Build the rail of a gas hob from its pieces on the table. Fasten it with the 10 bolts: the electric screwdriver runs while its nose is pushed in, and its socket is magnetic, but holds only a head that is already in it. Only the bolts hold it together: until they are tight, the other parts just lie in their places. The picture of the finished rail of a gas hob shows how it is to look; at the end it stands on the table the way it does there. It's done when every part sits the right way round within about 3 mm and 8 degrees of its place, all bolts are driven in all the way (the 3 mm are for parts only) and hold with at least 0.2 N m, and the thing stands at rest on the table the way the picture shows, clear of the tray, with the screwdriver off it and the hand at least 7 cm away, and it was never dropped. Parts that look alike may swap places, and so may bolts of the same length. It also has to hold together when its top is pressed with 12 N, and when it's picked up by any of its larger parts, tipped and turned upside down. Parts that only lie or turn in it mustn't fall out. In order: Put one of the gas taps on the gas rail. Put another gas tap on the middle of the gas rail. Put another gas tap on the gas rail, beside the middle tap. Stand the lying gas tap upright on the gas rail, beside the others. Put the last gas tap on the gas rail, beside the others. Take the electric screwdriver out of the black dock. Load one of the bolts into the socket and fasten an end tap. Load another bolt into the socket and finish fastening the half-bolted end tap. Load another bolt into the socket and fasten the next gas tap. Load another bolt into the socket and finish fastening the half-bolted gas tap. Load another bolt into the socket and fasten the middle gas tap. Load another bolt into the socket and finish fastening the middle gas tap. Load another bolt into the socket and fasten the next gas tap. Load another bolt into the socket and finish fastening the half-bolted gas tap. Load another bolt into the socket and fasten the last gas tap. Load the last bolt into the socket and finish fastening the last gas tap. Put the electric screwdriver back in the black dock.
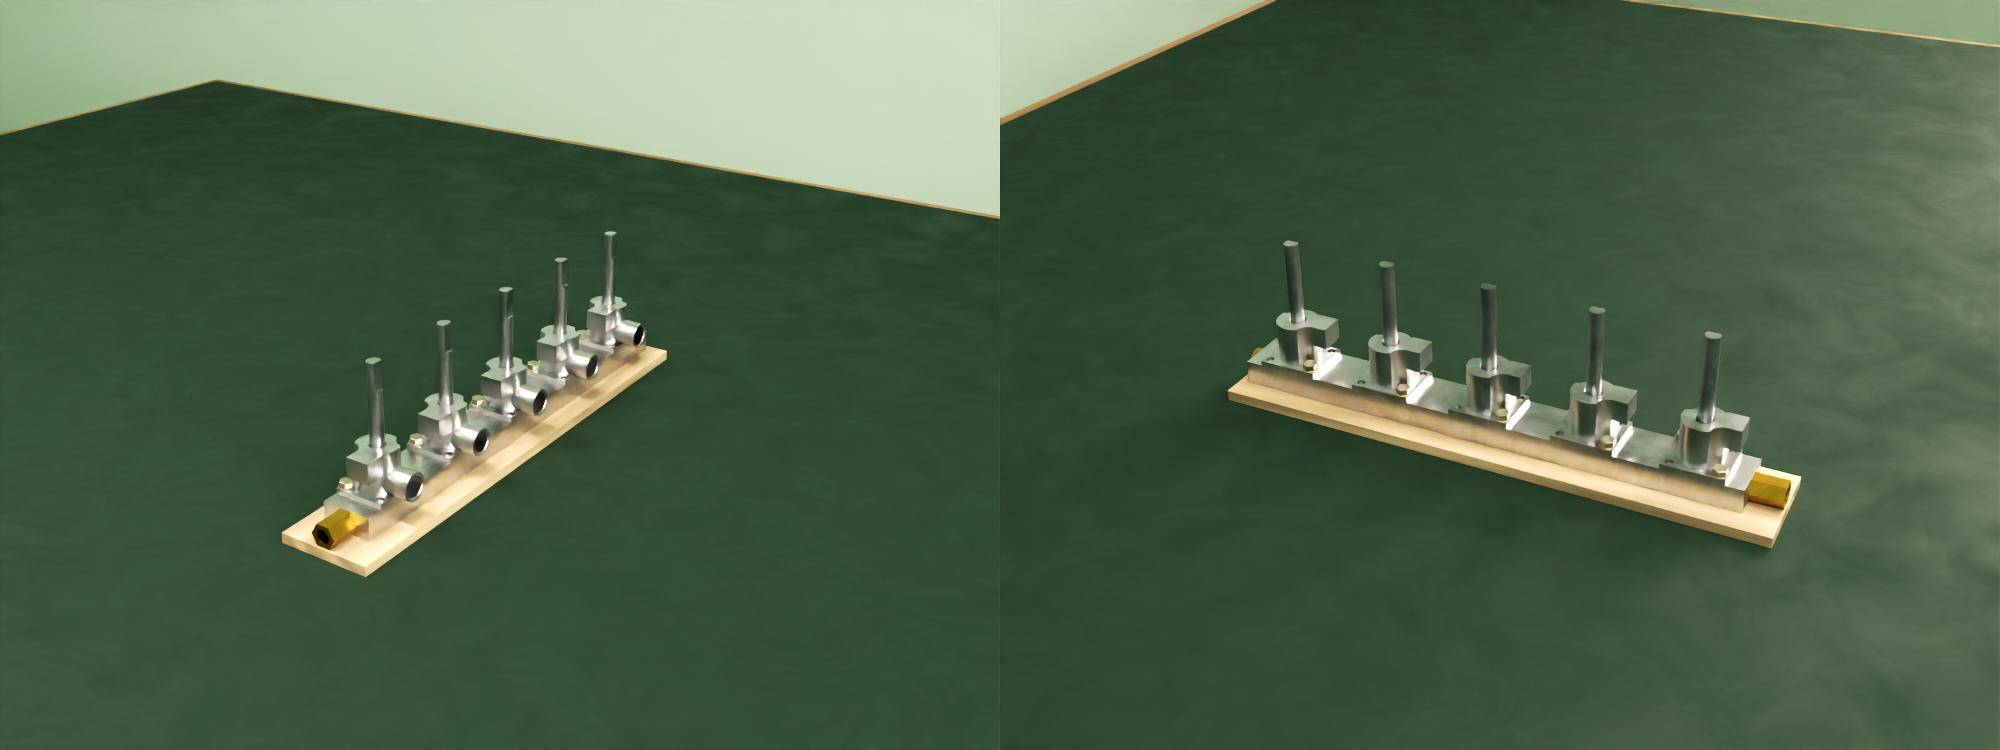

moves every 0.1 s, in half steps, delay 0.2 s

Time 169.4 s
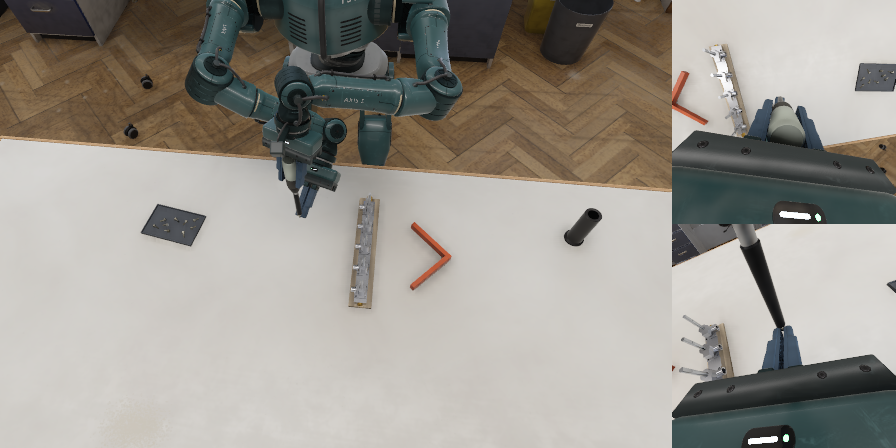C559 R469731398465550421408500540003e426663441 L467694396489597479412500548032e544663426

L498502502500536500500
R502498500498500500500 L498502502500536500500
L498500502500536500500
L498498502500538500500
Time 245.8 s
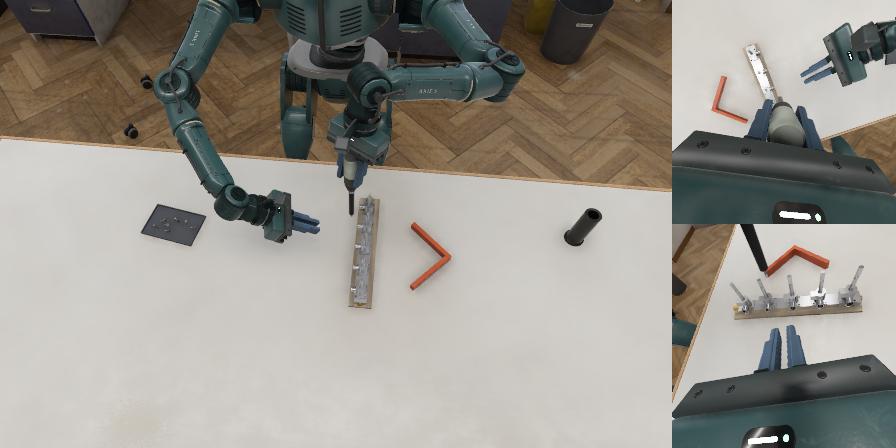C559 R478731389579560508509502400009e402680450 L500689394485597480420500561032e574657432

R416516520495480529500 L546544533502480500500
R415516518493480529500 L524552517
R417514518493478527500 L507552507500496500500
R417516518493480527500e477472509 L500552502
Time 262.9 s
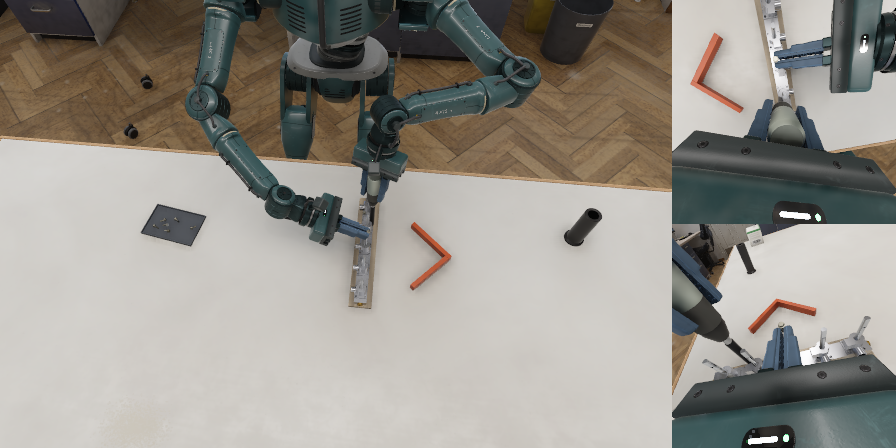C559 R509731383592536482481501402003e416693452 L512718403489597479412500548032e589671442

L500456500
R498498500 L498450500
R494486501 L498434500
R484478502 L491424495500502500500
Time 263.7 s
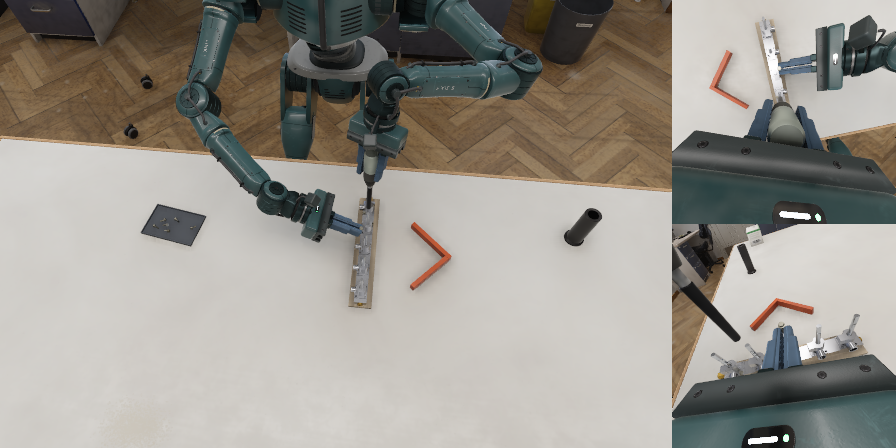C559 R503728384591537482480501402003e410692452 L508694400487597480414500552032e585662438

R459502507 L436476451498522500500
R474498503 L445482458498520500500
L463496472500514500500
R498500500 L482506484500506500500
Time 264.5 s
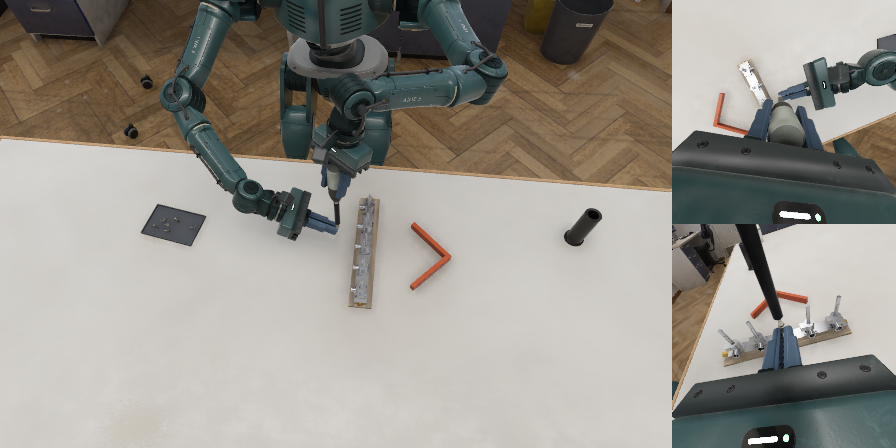C559 R491728385592536482481501402003e400691457 L490688386483597482427500569032e564656429

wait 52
L500502500
L500508498
L500512498502500500500
L500510500
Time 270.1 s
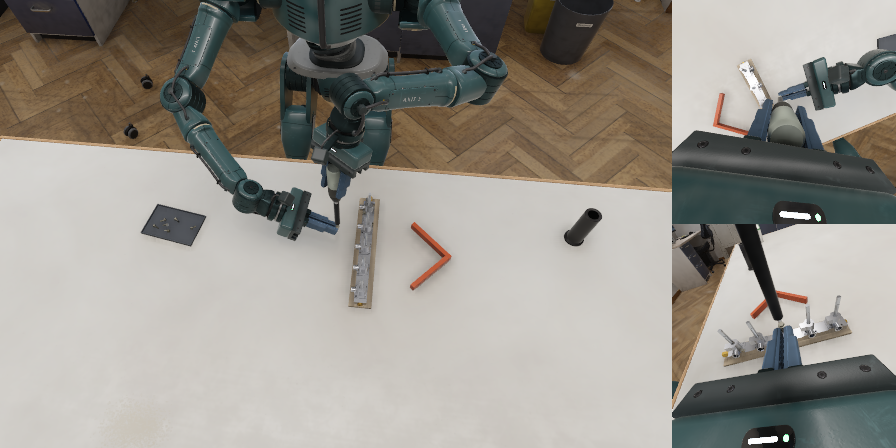C559 R491728385592536482481501402003e401691457 L490688386484597482427500569032e564656429

L500506500
L502506500
L502504500500492500500
L502502500500476500500
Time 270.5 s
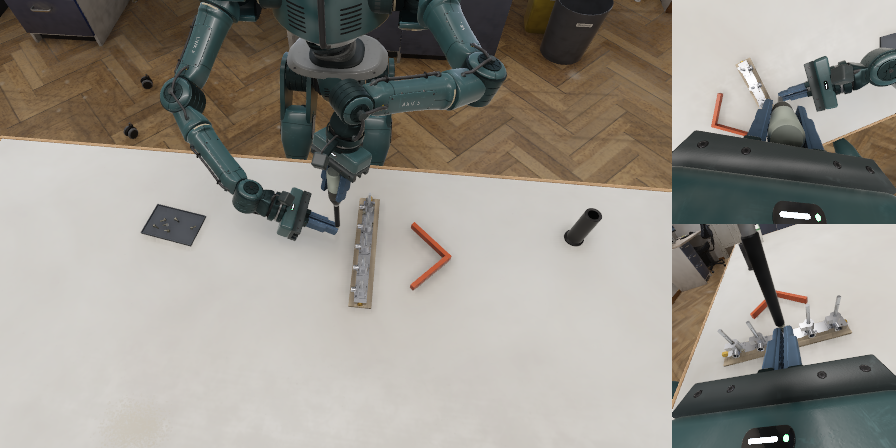C559 R491728385592536482481501402003e400691457 L490691386484597483427500569032e564657429

R498496500500500498500 L502500500500466498500
L502500500500464498500
R500498500 L502500500500464500500
L504500500500464500500
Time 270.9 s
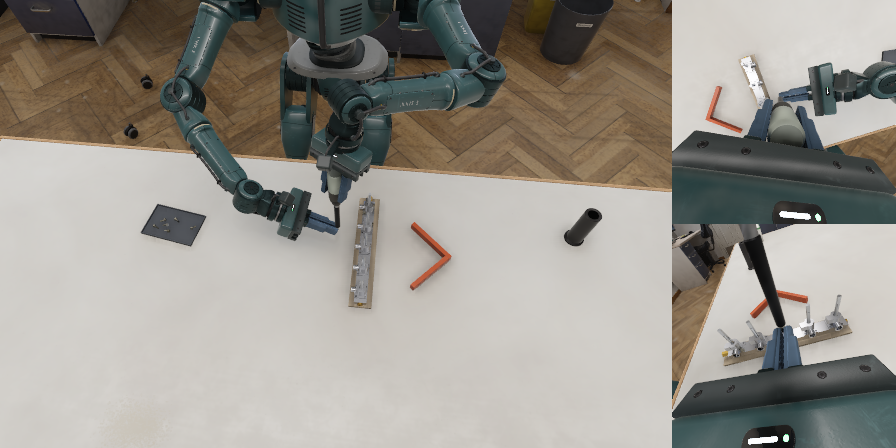C559 R491728385592536482481501402003e401691457 L490691385486597480418500557032e564657429

L502498500500464500500
L502498500500464500500
L502498500500464500500
L502498500500462500500
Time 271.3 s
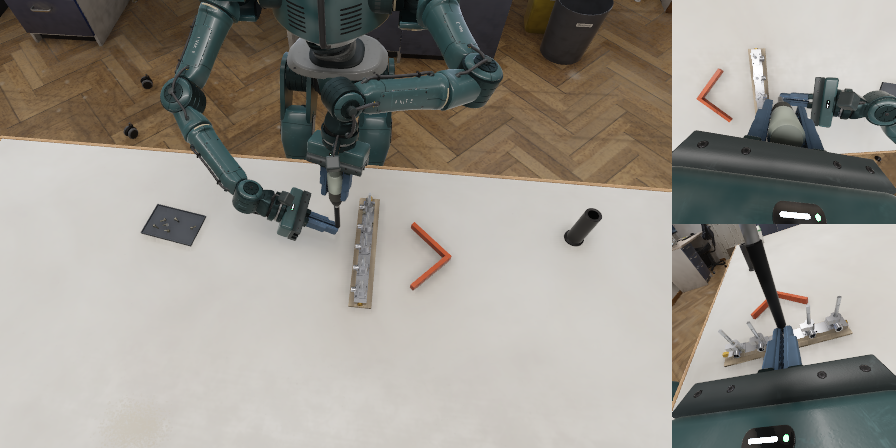C559 R491728385592536482481501402003e401691457 L490691385492597477405500532032e562657428

L502498500500462500500
L502498500500464500500
L504498502500464500500
L504498502500464500500
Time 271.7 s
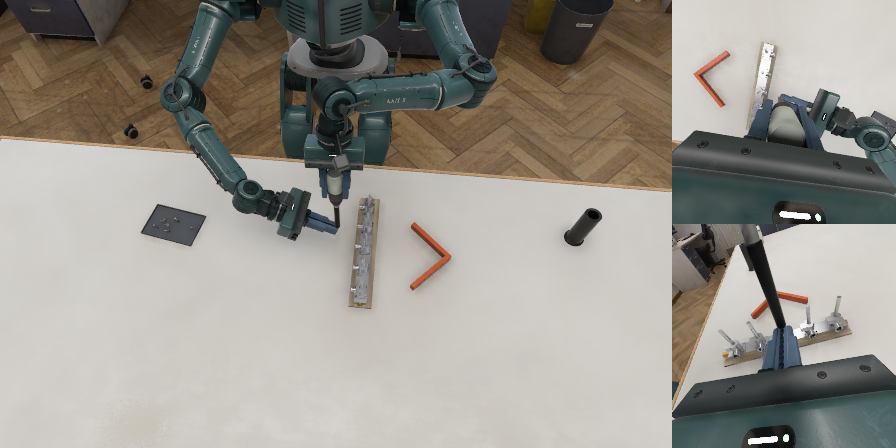C559 R491728385592536482481501402003e401691457 L491691384499597476400500504032e559657428

L502498502500464500500e488492497
L502498502500464500500
L502496500500472500500
hold
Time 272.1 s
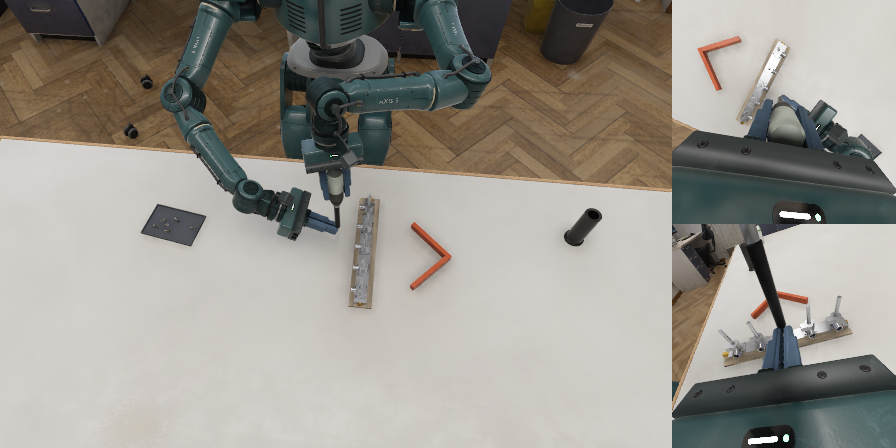C559 R491728385592536482481501402003e400691457 L491692384506597477403500477032e556656427

L500496500
L500496502
hold
hold
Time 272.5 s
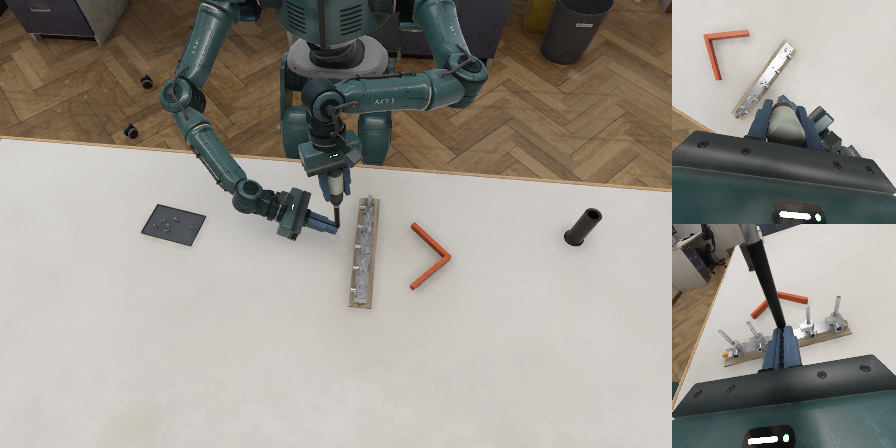C559 R491728385592536482481501402003e400691457 L491691384508597478406500465032e555656427

hold
L500496500
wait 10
R500502500500500502514
R500502500500500502507
R500500500
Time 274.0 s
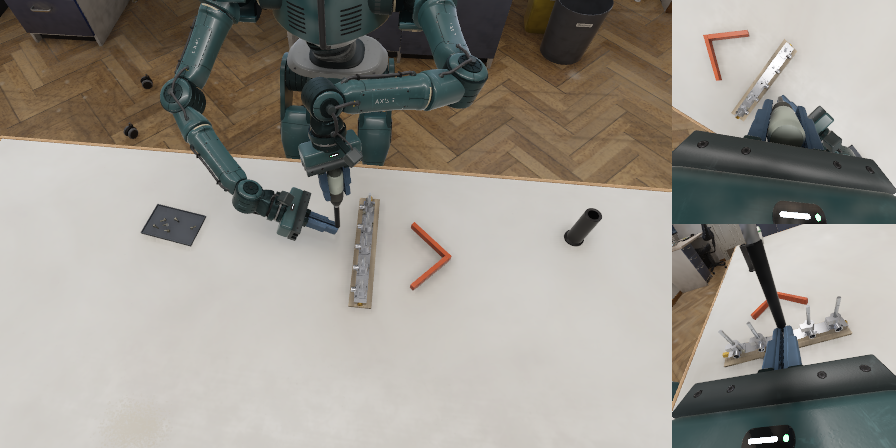C559 R491727385592535482481501402003e400691457 L491691384508597478406500465032e555656427

hold
hold
R484504504500498500500 L509494507500504500500
R465508510502494502500 L520488516500510500500e531488505
R455510513503486508500 L540500530500520500500e562484511
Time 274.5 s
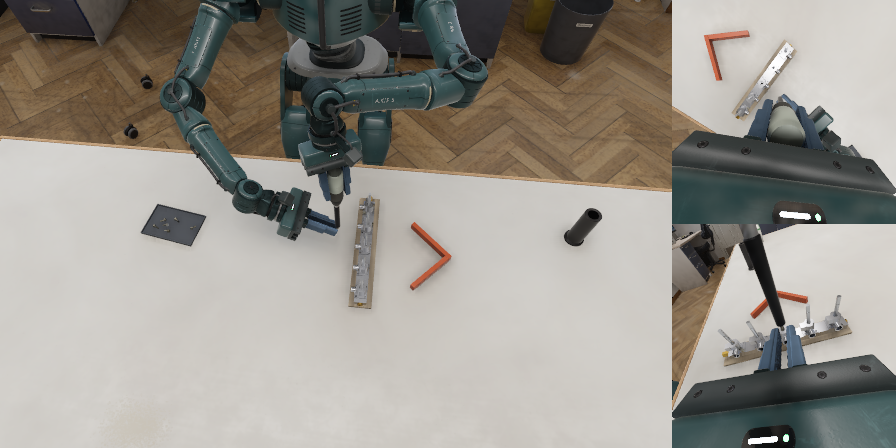C559 R491728385592536482481501402009e400691457 L491691384508597477406500465032e555656427

R457510515502476514500 L557522542500528500500
R458510517500470516500 L559544542502528500500
R460510519500468516500 L546556535502524500500
R456510517500466516500 L525560521502514500500
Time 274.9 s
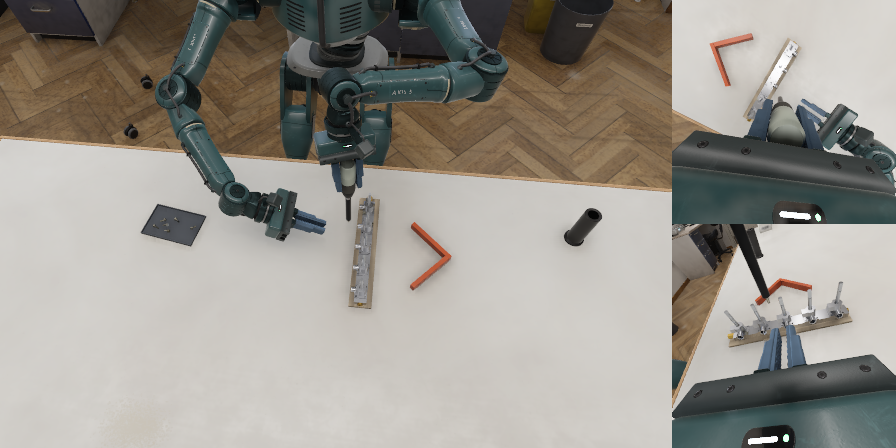C559 R482730387591541492491501400009e398689457 L500692390505597476402500479032e567655430

R456508517500466518500 L509558509
R455508515498468518500 L500550502
R453510515498468516500 L498542500e502514502
R456508517496468517500 L500524500
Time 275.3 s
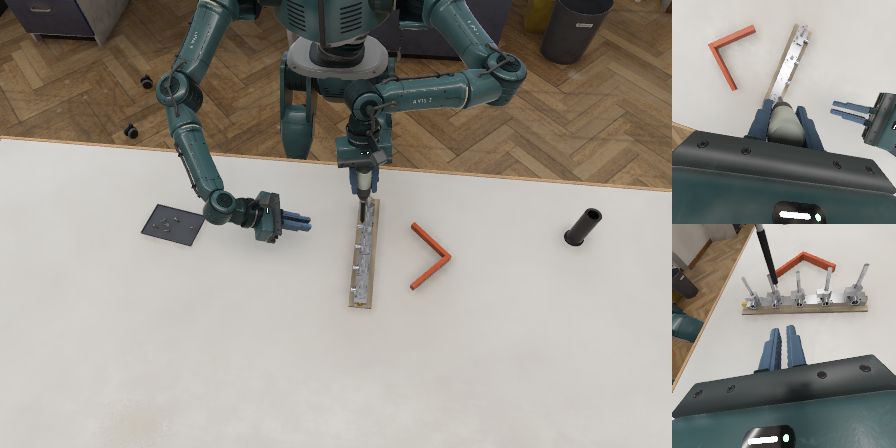C559 R473732391584552514516501401009e401684453 L506705395502597476401500490032e576662433

R455508515494468517500
R455508515494468515500e520476484 L500498502
R453508513494468515500
R453506513492468515500
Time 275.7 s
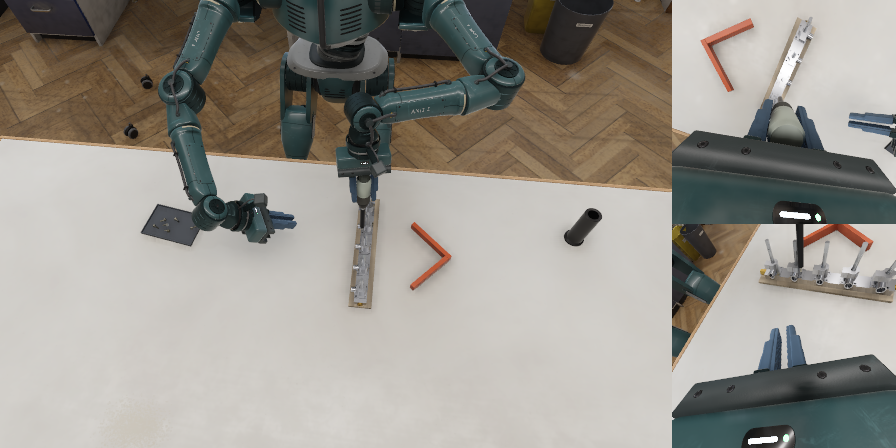C559 R464733394571563531539501408009e405680450 L506711395502597477401500490032e577664434

R453508513492468515500
R453508511492468515500
R453508511489466513500
R453508511487466512500
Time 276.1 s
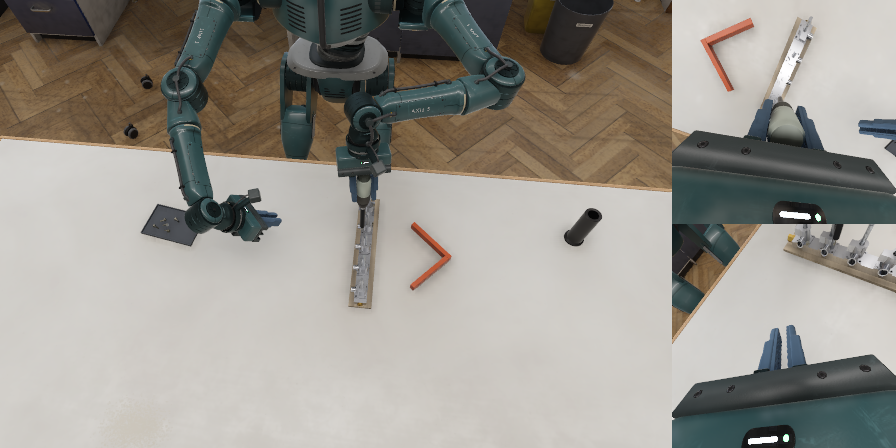C559 R454735397555572542560501420009e408676447 L506711395502597477401500490032e577664434

R453508511487468512500
R453508509487468512500
R453508509487468510500
R453508509487468510500e473482507
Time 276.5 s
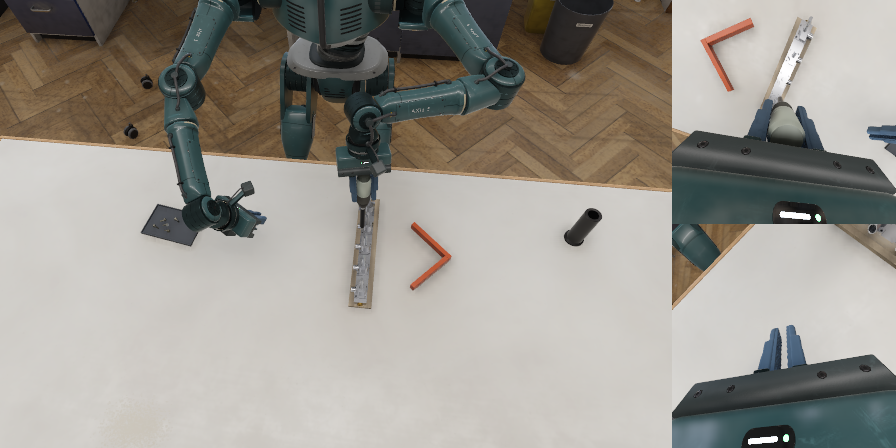C559 R444737400537580547578501438009e407674447 L506711395502597477401500490032e577664434

R455506507485468508500
R455506507485468508500
R455506507485468506500
R455508507485468506500
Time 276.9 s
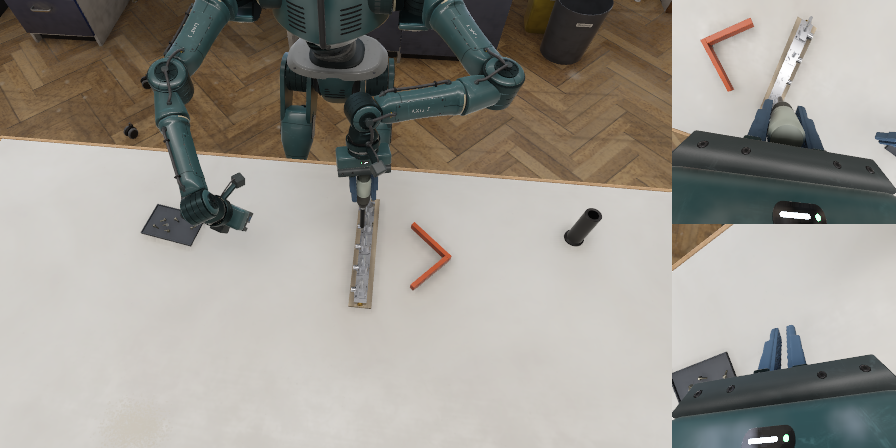C559 R432739402518588544592501461009e399670449 L506711395502597477401500490032e577664434

R455508507484468504500
R455506507484468504500
R454506505484468502500
R456506505482468500500e461484525
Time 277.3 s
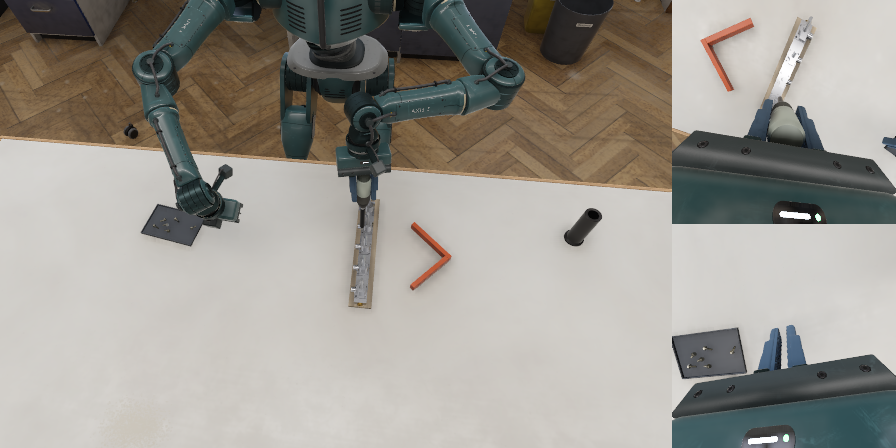C559 R424741404506593537598501482009e393668452 L506711395502597477401500490032e577664434

R456506505482468500500
R456506505484468500500
R459506507486468498500
R458506505483468496500
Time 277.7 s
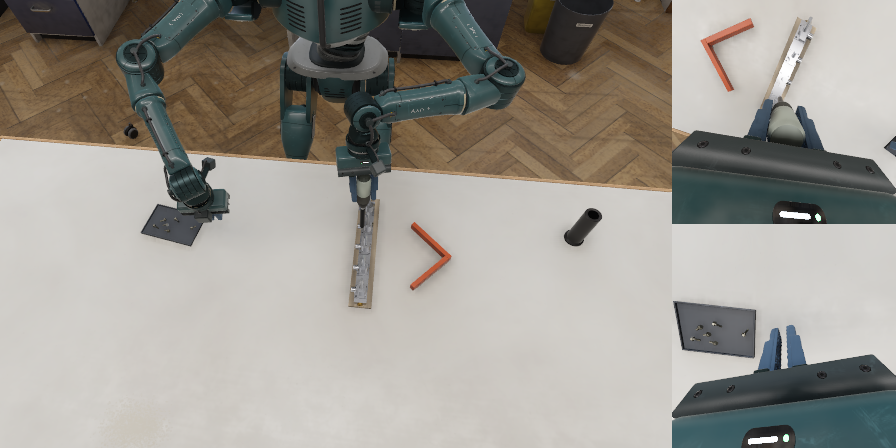C559 R414742406498597524600501506009e384665458 L506711395502597477401500490032e577664434

R460506505483470496500
R459506507483468496500
R459506507485468494500
R460506505485468494500
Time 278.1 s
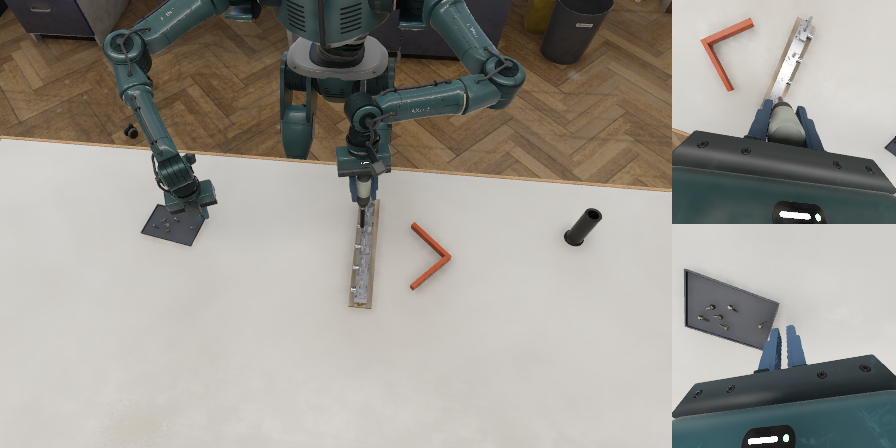C559 R404744407496599511595501530009e375665465 L506711395502597477401500490032e577664434

R460506505485468494500
R460504507487468491500
R460504507487468489500
R464506506487470489500
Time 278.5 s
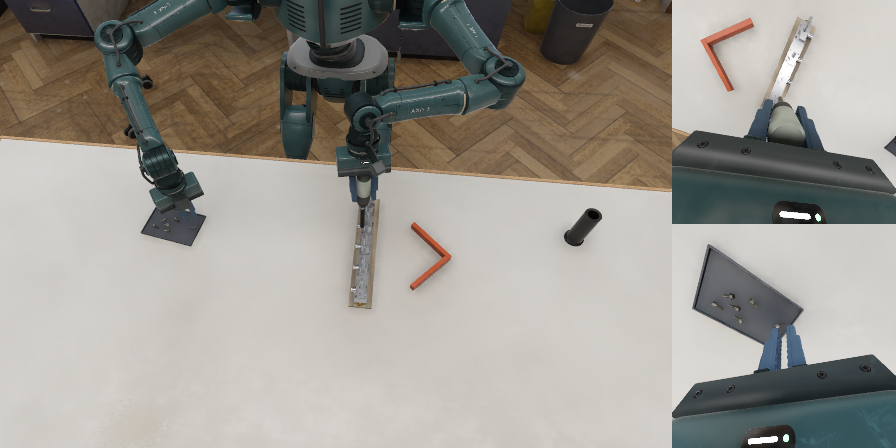C559 R395745409499600499585501552009e368665474 L506711395502597477401500490032e577664434

R464506506489472489500
R474514505493478493500
R488528503496488496500e498504502
R496524502
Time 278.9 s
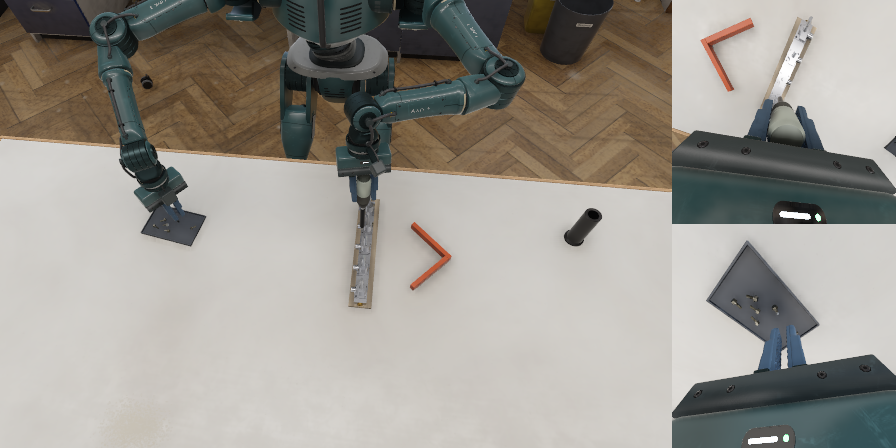C559 R386746410509599490571500570009e363666483 L506711395502597477401500490032e577664434

hold
hold
hold
hold
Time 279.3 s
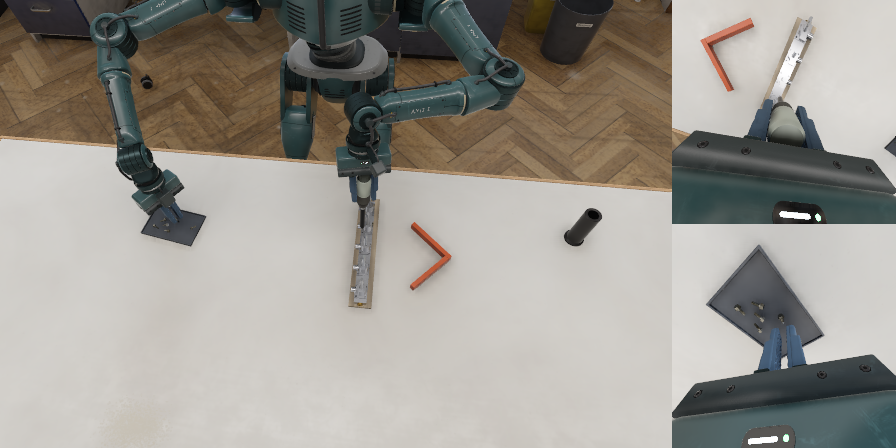C559 R385750411511599489567501574009e363666483 L506711395502597477401500490032e577664434

hold
R500500500
hold
hold
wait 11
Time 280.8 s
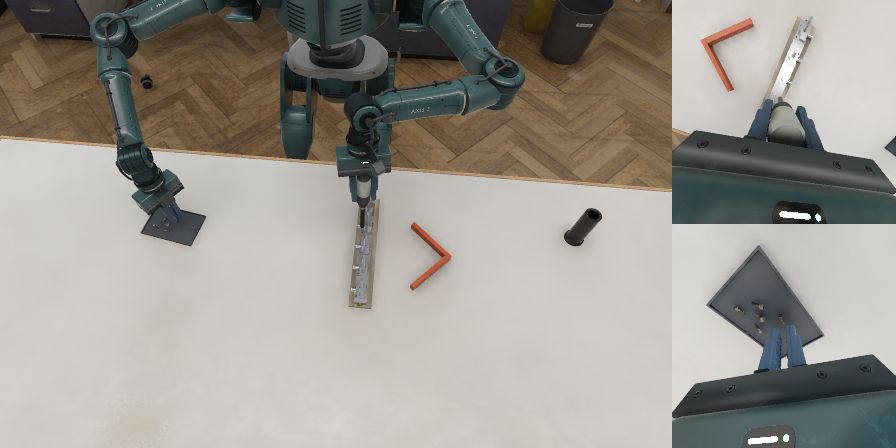C559 R385750411511599489567501574009e363666483 L506711395502597477401500490032e577664434

hold
hold
hold
hold
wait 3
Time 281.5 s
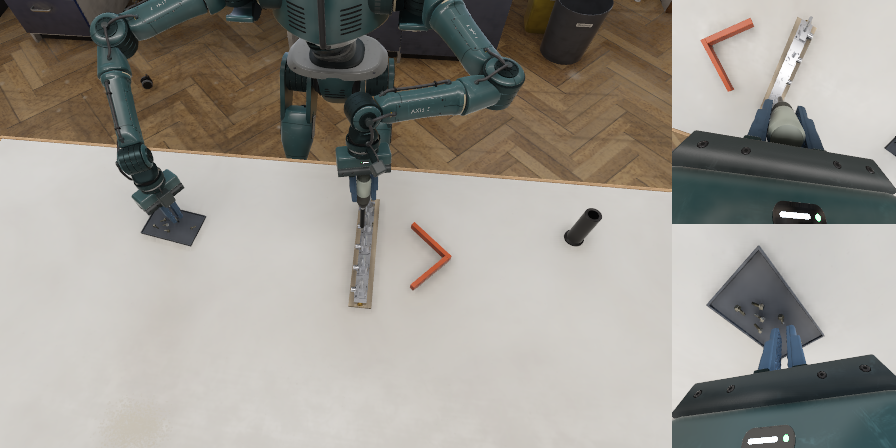C559 R385750411511599489567501574009e363666483 L506711395502597477401500490032e577664434

hold
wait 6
R500504500500498500500 L500502500
R500516500500492500500 L500506500
R500524502500488500500 L500510500
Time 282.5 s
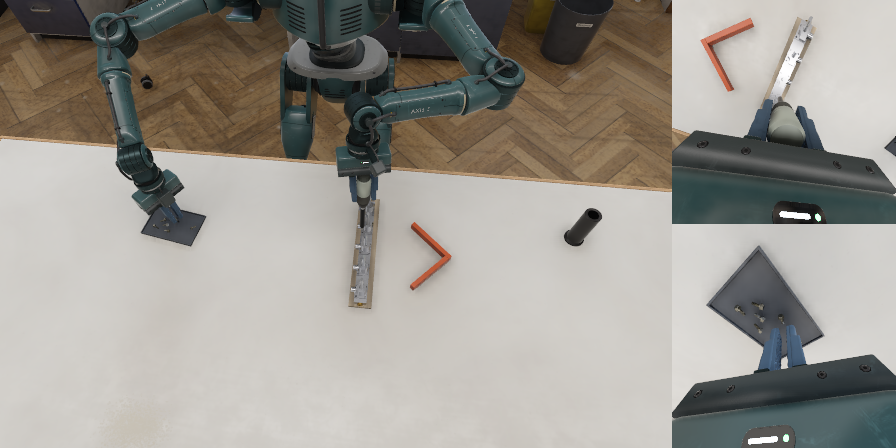C559 R385750411511599489567501574009e363666483 L506711395502597477401500490032e577664434

R500522502 L500512500
R500514500500498500500 L500510502
L500510502
R500502500500500500491 L500508502
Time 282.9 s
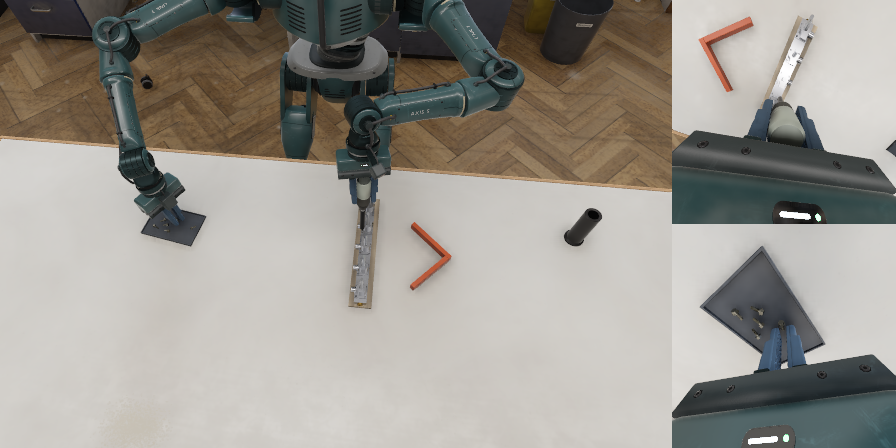C559 R385754411512599490563501578009e364668482 L506713395502597477401500490032e577665434

L502506500
L502502498
hold
L502500502
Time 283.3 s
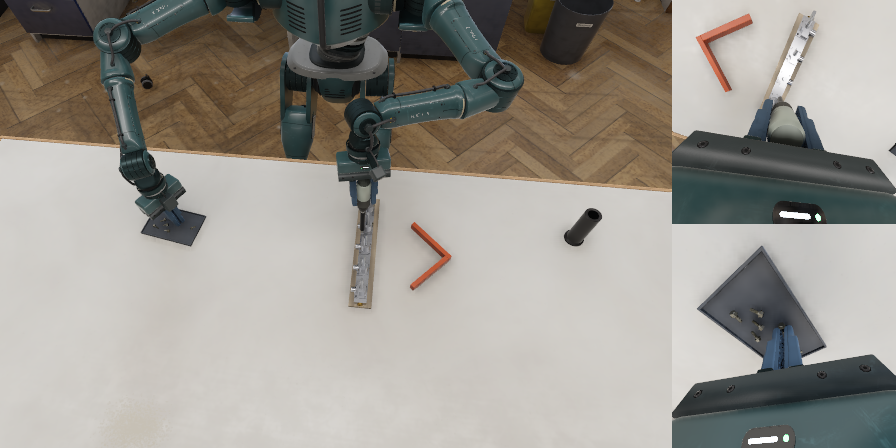C559 R385755411512599490563501578003e364669482 L506715395502597477401500490032e577666434

L500498504
L500498504
L498498502
L496498502
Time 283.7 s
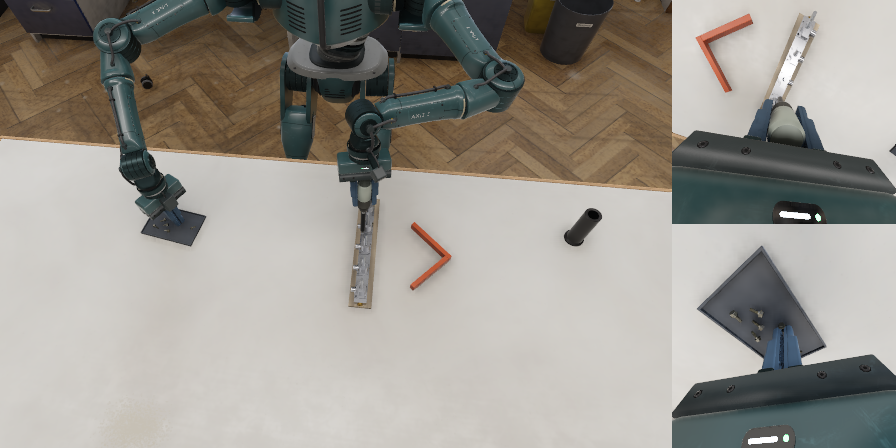C559 R385755411512599490563501578003e364669482 L506716395502597476401500490032e577667434

L496498500
L498500498
L500504500
L502504502
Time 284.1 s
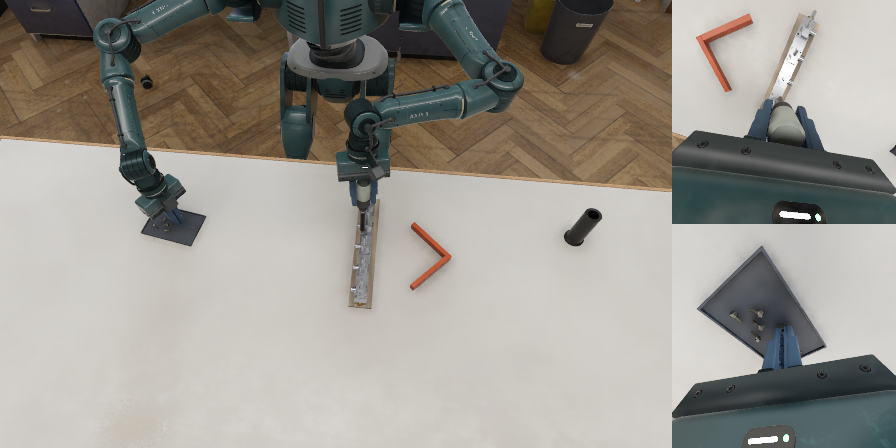C559 R385755411512599490563501578003e364669482 L506716396503597476401500490032e577667434

hold
hold
hold
hold
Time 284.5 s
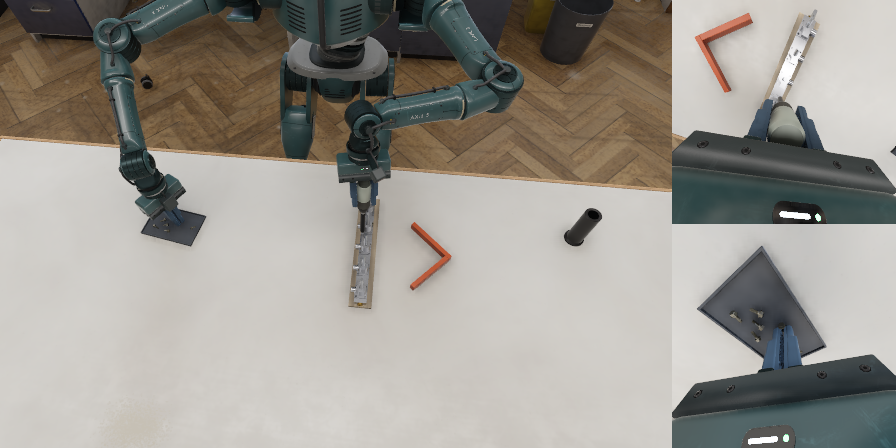C559 R385755411512599490563501578003e364669482 L506716396502597476401500490032e577667434

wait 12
R500498500
R504484500500502500500 L500504500
R508464501502506502500 L500512500
R525468505507514507500 L500514500
R543488507509524511500 L500512502
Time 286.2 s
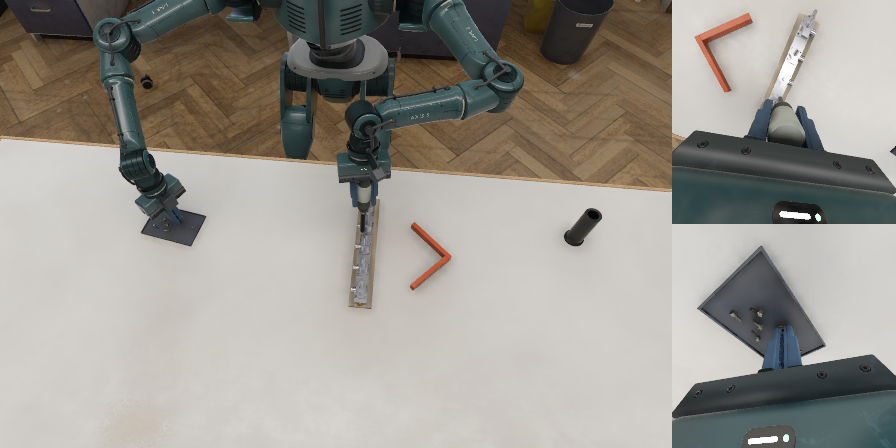C559 R385754411512599490563501578003e364668482 L506717395502597476401500490032e577667434

R553500508512530513500 L500512500
R555498510513532511500
R558498511515532510500
R558500513517532510500e529496456
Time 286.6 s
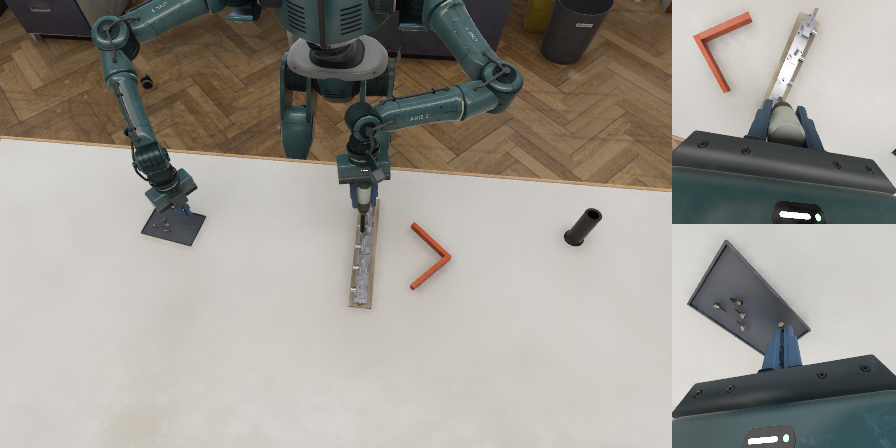C559 R393750413503600495575501566003e365666479 L506718395502597476401500490032e577668434

R556500512517532508500 L500510500
R558498511517532508500
R558500513517532506500
R558500511517532506500 L500510502
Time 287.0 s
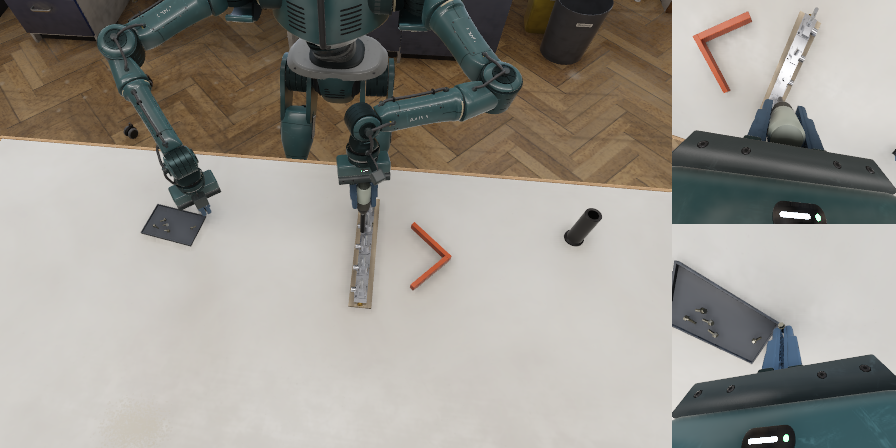C559 R406749415496600507589501546003e371666470 L506718395502597476401500490032e577668434

R558500511517532504500
R560500511519532504500 L500510500
R562498511518532502500 L500510500
R562498513518532502500e539508471
